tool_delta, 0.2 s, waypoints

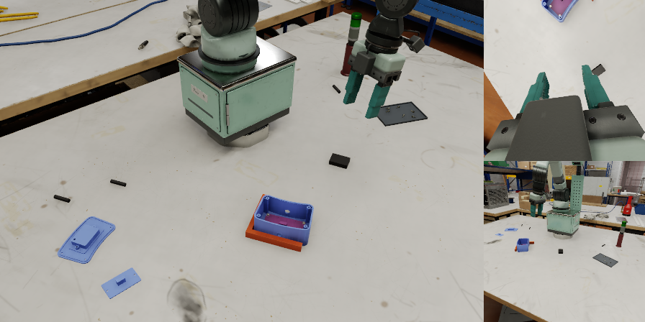R 247 516 787, -15 98 -10, -56 0 83, 54. Camera 816, 0 65 76, 100 0 0

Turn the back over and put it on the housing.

R542493509497501518500
